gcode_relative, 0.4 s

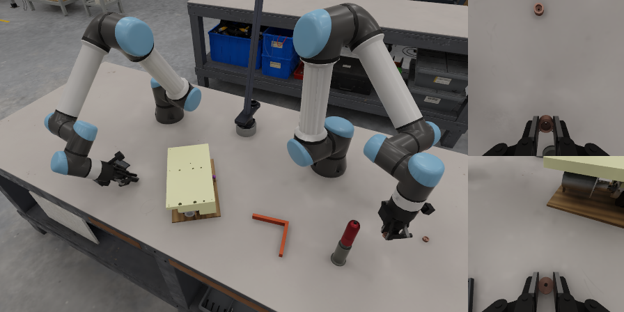R 506 -280 27, -61 35 -70, 50 87 0, 18. L 378 666 112, 1 1 -100, 83 56 1, 18. Camera 1020 484 911, -63 -35 -69, -46 89 -2

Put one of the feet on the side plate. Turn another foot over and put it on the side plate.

T1 G91 G1 X0.0 Y-0.1 Z0.0 A0.0 B0.0 C0.0 S12.1
T2 G91 G1 X-26.5 Y-75.4 Z47.2 A0.0 B0.1 C-7.6 S11.9
